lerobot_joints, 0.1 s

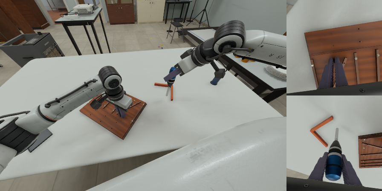R joints 101 81 -92 130 -101 67 -147, 460 -285 182, 51 18 -84, -33 95 0, 37. L joints 66 10 -73 94 65 -103 27, 419 -5 31, 1 1 -100, 76 64 2, 6. Torso joints 291. Base. Head -20 50. Camera 143 -26 496, 60 -22 -77, -34 -94 0
{"right_j1.pos": 100.5, "right_j2.pos": 80.9, "right_j3.pos": -91.8, "right_j4.pos": 130.0, "right_j5.pos": -100.5, "right_j6.pos": 67.3, "right_j7.pos": -146.8, "right_grip.pos": 29, "left_j1.pos": 65.5, "left_j2.pos": 9.9, "left_j3.pos": -73.5, "left_j4.pos": 93.6, "left_j5.pos": 65.1, "left_j6.pos": -102.9, "left_j7.pos": 27.4, "left_grip.pos": 5, "t1.pos": 291.1, "forward.pos": 0.0, "left.pos": 0.0, "turn_left.pos": 0.0, "pan.pos": -19.9, "tilt.pos": 50.1}

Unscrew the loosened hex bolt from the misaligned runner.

{"right_j1.pos": 100.6, "right_j2.pos": 80.9, "right_j3.pos": -91.7, "right_j4.pos": 130.1, "right_j5.pos": -100.4, "right_j6.pos": 67.5, "right_j7.pos": -146.8, "right_grip.pos": 21, "left_j1.pos": 63.3, "left_j2.pos": 9.4, "left_j3.pos": -70.7, "left_j4.pos": 93.4, "left_j5.pos": 63.2, "left_j6.pos": -104.8, "left_j7.pos": 45.3, "left_grip.pos": 4, "t1.pos": 291.3, "forward.pos": 0.0, "left.pos": 0.1, "turn_left.pos": 0.0, "pan.pos": -19.9, "tilt.pos": 50.1}
